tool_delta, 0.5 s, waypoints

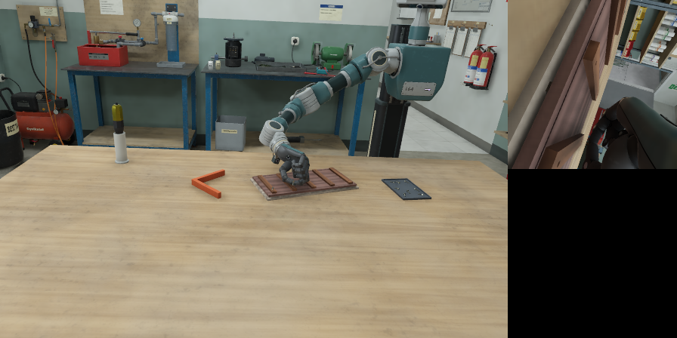R 142 491 1069, -19 46 -87, 98 0 -22, 0, tips 17 39 106, 19 52 108, 6 43 71, -10 41 64, -21 39 58. Base. Camera 527, 2 38 92, 100 -4 0

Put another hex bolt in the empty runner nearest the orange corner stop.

R506499503500500500501t500501500i500498499m500500499r500500499l500500500 B500500500
